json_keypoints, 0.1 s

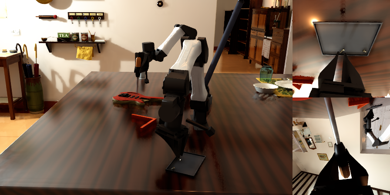R 372 -12 935, 29 96 -5, -96 29 -4, 27. L 180 676 788, 10 -7 -99, 57 82 0, 17. Camera 263 1599 1262, 4 -96 -28, -100 -4 1
{"right": {"points": [337.6, -126.5, 940.5, 394.8, -18.4, 935.5, 349.5, -4.9, 933.6]}, "left": {"points": [167.4, 685.2, 906.9, 190.1, 691.6, 787.8, 169.2, 661.4, 787.9]}}

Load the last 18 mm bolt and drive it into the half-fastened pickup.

{"right": {"points": [337.7, -126.2, 940.4, 389.8, -16.7, 935.0, 354.4, -6.2, 933.6]}, "left": {"points": [167.6, 685.4, 906.3, 190.2, 691.8, 787.2, 169.4, 661.7, 787.2]}}
